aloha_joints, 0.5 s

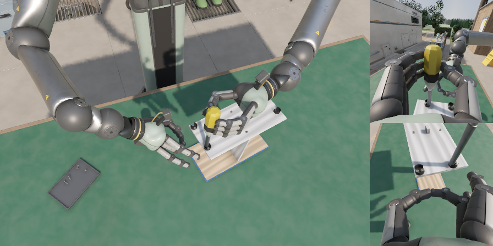R joints 31 39 -32 87 -69 3 107, 549 -115 945, 13 78 -61, 99 -6 13, 0, tips 0 -8 128, 23 77 145, 0 4 130, -23 78 145. L joints 56 40 -84 93 5 25 151, 598 -55 1105, 26 -96 2, -96 -26 -1, 27, tips 0 24 145, 23 -21 146, 0 -20 146, -23 -20 147. Torso joints 841. Base. Camera 863 -233 1634, -46 18 -87, 33 94 2
[0.982, 0.698, -1.469, 1.616, 0.079, 0.434, 2.633, 0.21, 0.000, 0.024, 0.145, 0.023, -0.021, 0.146, 0.000, -0.020, 0.146, -0.023, -0.020, 0.147, 0.541, 0.684, -0.567, 1.516, -1.212, 0.058, 1.871, 0.00, 0.000, -0.008, 0.128, 0.023, 0.077, 0.145, 0.000, 0.004, 0.130, -0.023, 0.078, 0.145, 0.841, 0.000, 0.000, 0.000]

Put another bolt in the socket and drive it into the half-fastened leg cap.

[0.975, 0.692, -1.471, 1.601, 0.079, 0.443, 2.628, 0.10, 0.000, 0.000, 0.135, 0.023, -0.007, 0.142, 0.000, -0.008, 0.142, -0.023, -0.005, 0.142, 0.542, 0.683, -0.568, 1.513, -1.213, 0.058, 1.870, 0.00, 0.000, -0.004, 0.126, 0.023, 0.077, 0.146, 0.000, -0.003, 0.126, -0.023, 0.078, 0.145, 0.841, 0.000, 0.000, 0.000]
